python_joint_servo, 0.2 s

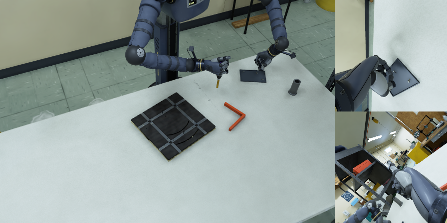R joints 59 54 -108 117 98 54 43, 474 -69 269, 26 96 12, 94 -28 18, 0, tips 64 96 80, 22 34 62, 5 30 59, -12 27 53, -27 39 71. L joints 55 39 -77 76 -92 89 -20, 483 200 33, 2 -62 -79, 69 -56 46, 0, tips 17 -39 106, 19 -52 108, 7 -44 68, -10 -41 60, -21 -40 54. Torso joints 739. Base. Camera 1246 -1119 1369, -49 41 -77, 64 77 0
right.servo_j([1.025, 0.947, -1.886, 2.035, 1.718, 0.943, 0.752])
right.gripper.move(0.000)
right.move_thumb(0.064, 0.096, 0.080)
right.move_index(0.022, 0.034, 0.062)
right.move_middle(0.005, 0.030, 0.059)
right.move_ring(-0.012, 0.027, 0.053)
right.move_little(-0.027, 0.039, 0.071)
left.servo_j([0.966, 0.682, -1.344, 1.329, -1.613, 1.550, -0.354])
left.gripper.move(0.000)
left.move_thumb(0.017, -0.039, 0.106)
left.move_index(0.019, -0.052, 0.108)
left.move_middle(0.007, -0.044, 0.068)
left.move_ring(-0.010, -0.041, 0.060)
left.move_little(-0.021, -0.040, 0.054)
torso.move(0.739)
base.move(0.000, 0.000, 0.000)

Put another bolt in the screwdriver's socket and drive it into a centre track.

right.servo_j([1.027, 0.949, -1.886, 2.038, 1.722, 0.939, 0.746])
right.move_index(0.022, 0.035, 0.061)
right.move_middle(0.005, 0.032, 0.059)
right.move_ring(-0.011, 0.028, 0.051)
right.move_little(-0.028, 0.040, 0.069)
left.servo_j([0.914, 0.718, -1.282, 1.314, -1.511, 1.498, -0.340])
left.move_thumb(0.018, -0.041, 0.105)
left.move_index(0.019, -0.050, 0.107)
